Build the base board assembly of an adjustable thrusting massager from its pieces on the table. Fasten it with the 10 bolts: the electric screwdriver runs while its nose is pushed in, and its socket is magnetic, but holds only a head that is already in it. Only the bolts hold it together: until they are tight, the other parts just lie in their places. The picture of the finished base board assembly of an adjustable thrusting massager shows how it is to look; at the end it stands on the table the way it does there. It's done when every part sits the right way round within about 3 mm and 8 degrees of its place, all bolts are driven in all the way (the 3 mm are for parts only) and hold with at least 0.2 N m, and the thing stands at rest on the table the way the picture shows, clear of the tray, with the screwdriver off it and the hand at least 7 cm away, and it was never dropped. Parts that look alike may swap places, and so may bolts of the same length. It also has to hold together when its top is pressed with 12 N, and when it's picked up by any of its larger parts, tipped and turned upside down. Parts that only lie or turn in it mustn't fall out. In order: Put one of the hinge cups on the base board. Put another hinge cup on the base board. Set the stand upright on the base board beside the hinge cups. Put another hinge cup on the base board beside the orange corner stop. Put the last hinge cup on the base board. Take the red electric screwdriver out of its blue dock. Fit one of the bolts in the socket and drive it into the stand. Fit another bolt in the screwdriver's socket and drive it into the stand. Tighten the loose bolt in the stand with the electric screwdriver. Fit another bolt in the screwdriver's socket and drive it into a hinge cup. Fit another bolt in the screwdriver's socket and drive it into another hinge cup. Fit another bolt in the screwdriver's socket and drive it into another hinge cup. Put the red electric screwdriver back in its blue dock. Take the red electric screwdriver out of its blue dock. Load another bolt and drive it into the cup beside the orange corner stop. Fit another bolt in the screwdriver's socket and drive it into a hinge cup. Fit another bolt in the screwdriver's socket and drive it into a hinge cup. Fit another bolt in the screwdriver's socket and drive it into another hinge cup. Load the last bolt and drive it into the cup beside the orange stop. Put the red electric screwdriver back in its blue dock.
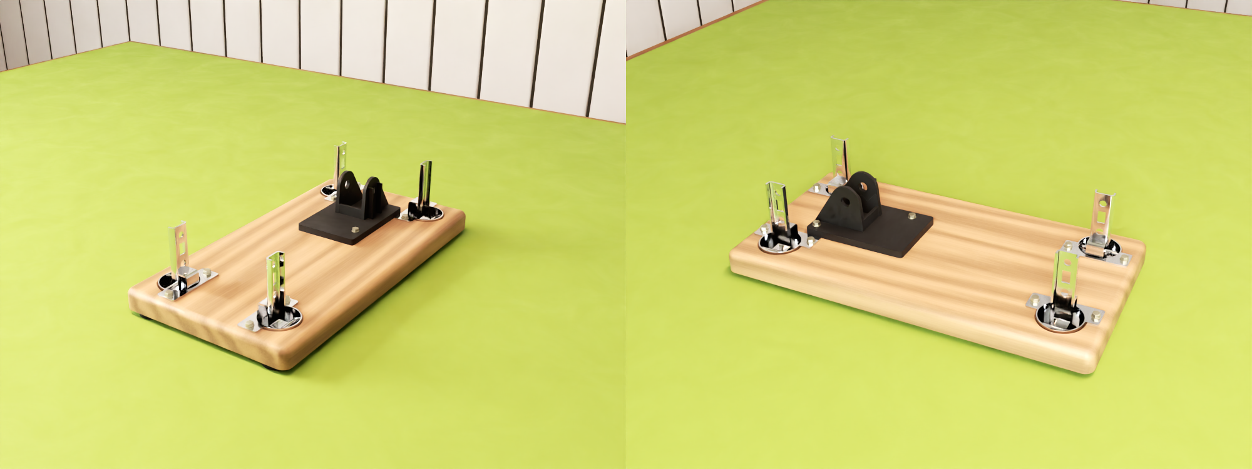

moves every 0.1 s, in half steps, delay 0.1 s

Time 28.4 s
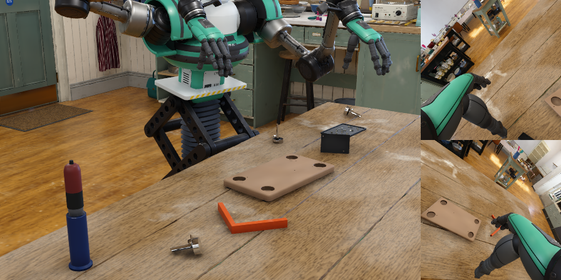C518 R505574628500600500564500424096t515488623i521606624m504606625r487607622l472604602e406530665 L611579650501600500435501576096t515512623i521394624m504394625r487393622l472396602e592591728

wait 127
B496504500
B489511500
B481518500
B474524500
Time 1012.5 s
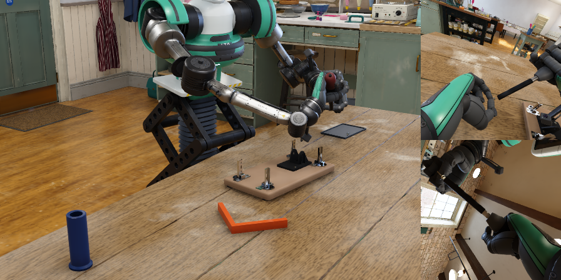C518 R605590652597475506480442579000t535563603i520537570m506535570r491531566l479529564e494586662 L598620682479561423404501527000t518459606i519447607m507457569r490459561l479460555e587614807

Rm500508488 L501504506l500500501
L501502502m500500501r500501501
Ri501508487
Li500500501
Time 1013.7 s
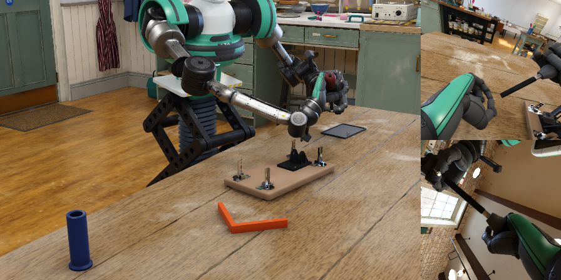C518 R605590652597475506480442579000t535563603i520537570m505535570r491531566l479529564e494586662 L598622682479561423404501527000t518459606i519446608m506457571r490460563l479460557e587614809

hold
Rm500508487
hold
hold
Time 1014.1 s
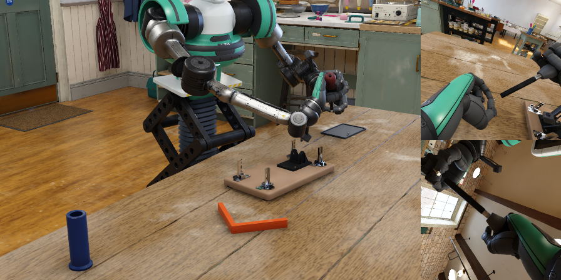C518 R605590652597475506480442579000t535563603i520537570m505535570r491531566l479529564e494586662 L598622682479561423404501527000t518459606i519446608m506457571r490460563l479460557e587614809

Lt499499499
hold
Rr499510486l499510485
hold
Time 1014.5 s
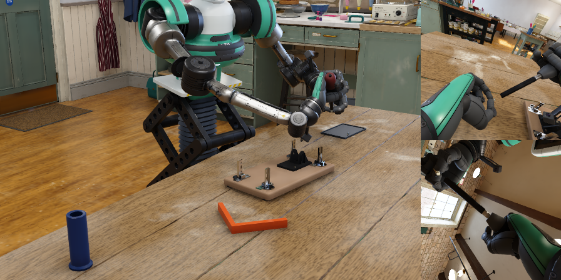C518 R605590652597475506480442579000t535563603i520537570m505535570r491531566l479529564e494586662 L598622682479561423404501527000t517459606i519446608m506457571r490460563l479460557e587614809

Ri501507487
Lt501499500
hold
hold
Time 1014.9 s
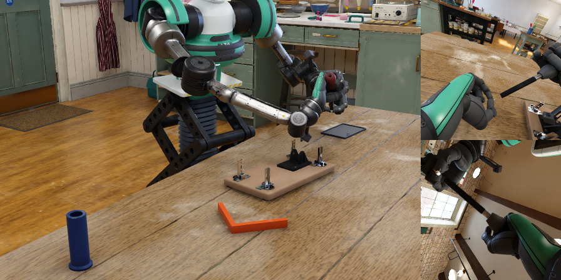C518 R605590652597475506480442579000t535563603i520537570m505535570r491531566l479529565e494586662 L598622682479561423404501527000t518459606i519446608m506457571r490460563l479460557e587614809

hold
Rr499509485l499510484
hold
Rl500510484
Rm501508488
Ri500507487
Lt500499499
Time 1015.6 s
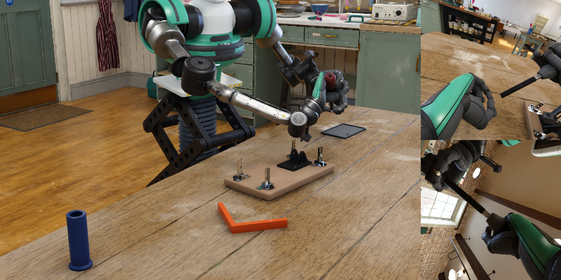C518 R605590652597475506480442579000t535563603i520537570m506535570r491531566l479529565e494586662 L598622682479561423404501527000t518459606i519446608m506457571r490460563l479460557e587614809

hold
R500498500500502504500 L498498501499498498500
R500500500501506506500m500508487 L498498501497494495500
R500504500501508511500i501507487 L498500501497492490500
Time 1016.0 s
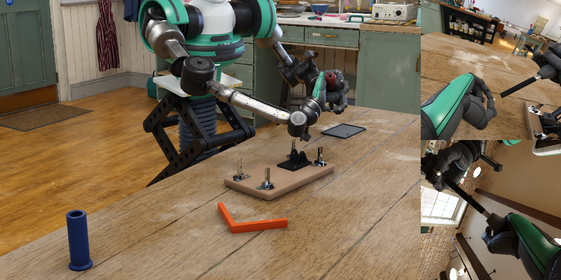C518 R605590652597477505482441579000t535563603i519537570m506535570r491531566l479529565e493586662 L598621682480561423403501526000t518459606i519446608m506457571r490460563l479460557e587614809

R500508500503510514500 L497500499495490487500
R500508500503510514500 L497498499495490487500
R500506500503508510500m499508488 L498500501497490490500
R500502500502506508500 L499500503497494495500
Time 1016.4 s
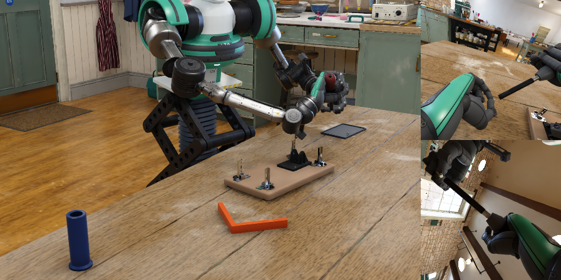C518 R605592651599485498492438578000t535563603i520537570m506535570r491531566l479529565e487587659 L598621682491559420402511519000t518459606i519446608m506457571r490460563l479460557e582617808

L500498500
hold
Rl499510483
hold
hold
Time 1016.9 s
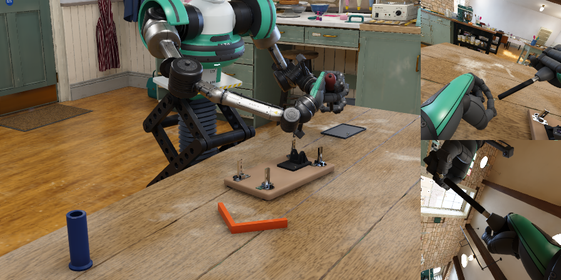C518 R605592651599487496495438578000t535563603i520537570m505535570r491531566l478529564e485587658 L598621682493559419402512517000t518459606i519446608m506457571r490460563l479460557e581618808

hold
hold
Rm500508487r499509484
Ri502507486
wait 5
Ri501507487
Rm500508488
hold
hold
L498500501500498500500t500498499
Rl500510483 L498500501499492503500t501496498i501503498m500499498r500499499l500500498
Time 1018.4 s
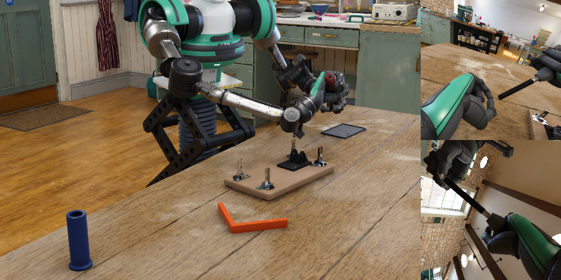C518 R605592651599487496495438578000t535563603i520536570m505535570r491531566l479529564e485587658 L598621682493559419402512517000t518459606i519446608m506457571r490460563l479460557e581618808

L497498499498484505500m500500497r500499498
L495498498498476508500m500500497r500500497l501499498e468522472
Rr499510485 L495498498495470512500m500500497r500500497l501499498
L495498498495466512500m500500497l500499498
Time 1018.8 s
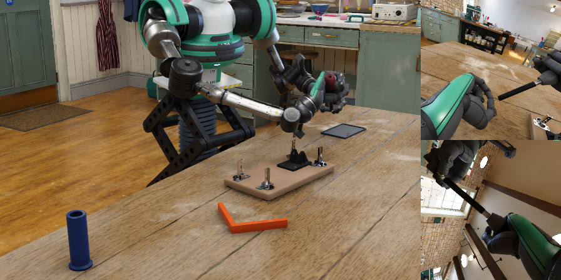C518 R606592651599487496495438578000t535563603i520536569m505535569r491531566l479529564e485587658 L598621682499558418401508507000t518459606i519446608m506457568r490459561l479460555e576621805

L492498498497468511500m500499498r500499498l500500498
L494496497498476508500m500499498l500500498
L495494496498486505500r500499499
L498494497499494503500
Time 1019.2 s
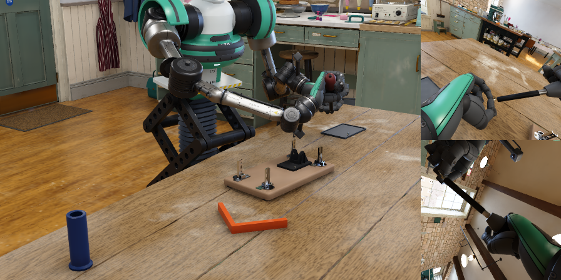C518 R605592651599487496495438578000t535563603i520536570m505535569r491531566l479529564e485587658 L597621682513556418401500485000t518459606i519446608m506456565r490458558l479459553e567626797

L498496497
Ri500508487 L498498497
Rl499510484 L498496497
L499496498501506493500
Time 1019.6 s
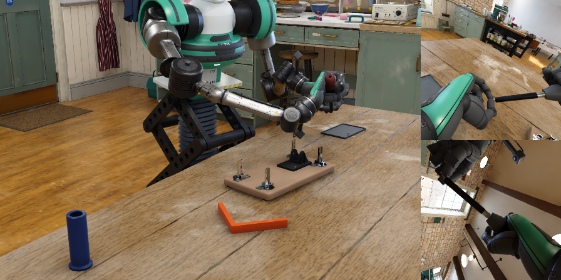C518 R606592651599487496495438578000t535563603i520537570m505535569r491531566l479529564e485587658 L597620681514556418402499482000t518459606i519446608m506455564r490458558l479459552e565626794

L500496500502514487500
L500498500502518483500e531488526
L500498500501518481500
Ri501507487 L500496500502512476500
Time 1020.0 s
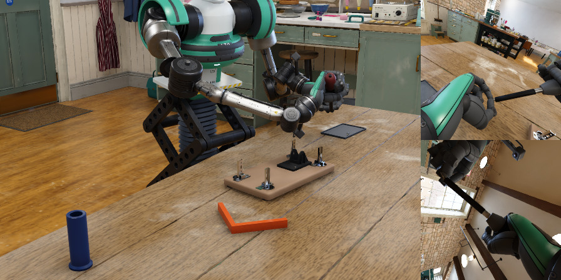C518 R605592651599487496495438578000t535563603i519537570m505535570r491531566l478529564e485586658 L597620680512556418401507490000t518458606i519446608m506455564r490458558l479459552e569625798

L499496498502504467500
L499498498500496463500
L497498499496492465500
Ri502508487l500510484 L500498500498500485500
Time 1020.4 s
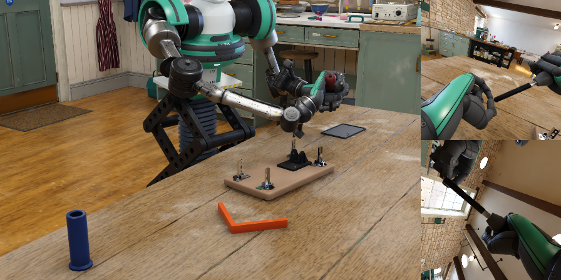C518 R605592651599487496495438578000t535563603i520537570m505535570r491531566l478529564e485586658 L597619680521553418404529495000t518458606i519446608m506455564r490458558l479459552e571624801

L503498498503516510500e528488514
Re503494498 L506498499507524524500
L504498500509526527500
L504498500507526528500
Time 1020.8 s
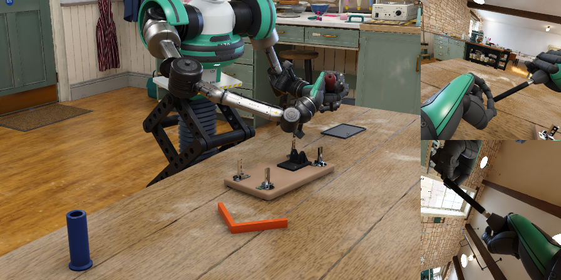C518 R606592651599487496495438578000t535563603i520537570m505535570r491531566l479529564e485586658 L598619680514554417404528502000t518458606i519446608m506455564r490458558l479459552e575622803

L502500499507524528500
L502498499508522526500
L502498499507520521500
Ri501508487 L500498500503506505500
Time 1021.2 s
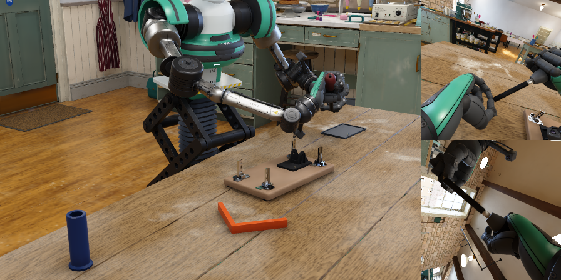C518 R605592651599487496495438579000t535563603i520537570m505535569r491531566l479529564e485586658 L597619680488559420402508520000t518458606i519446608m506455564r490458558l479459552e584617806

L498498501498488488500
L496498500494480478500
L495498498493478476500
L496498498493478476500e466524485
